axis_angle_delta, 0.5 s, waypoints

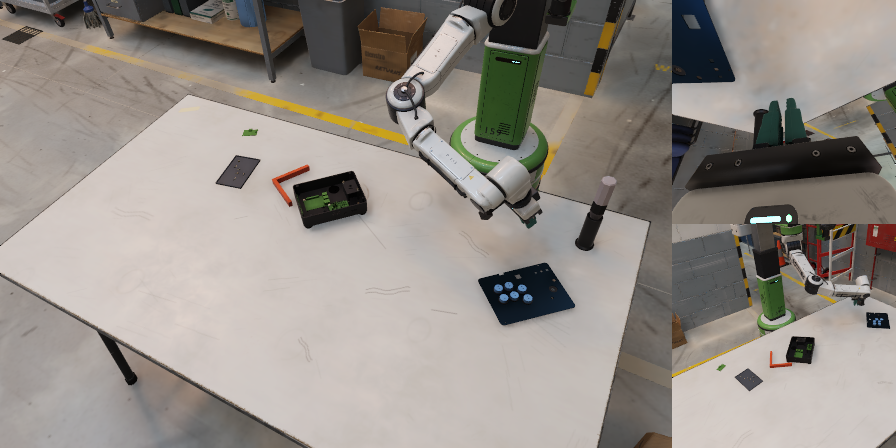R 694 269 858, -36 25 -90, -58 -81 0, 10. Base. Camera 1725 373 1897, -56 -39 -73, -49 87 -9

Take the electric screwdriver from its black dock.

position: -5.6 11.7 13.9; rotation: -0.62 -0.63 -0.48 23.4; gripper: 5.8
base: 0.0 0.0 0.0
